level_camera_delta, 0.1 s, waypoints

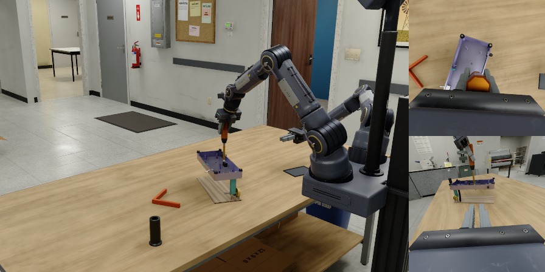R 416 606 2018, -87 11 -47, -47 1 88, 10. L 94 512 1834, -20 91 37, 87 0 48, 29. Base. Camera 793, 0 28 96, 100 -1 0

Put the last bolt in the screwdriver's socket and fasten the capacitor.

R500500500499500501501 L500506497500501500471 B500499500
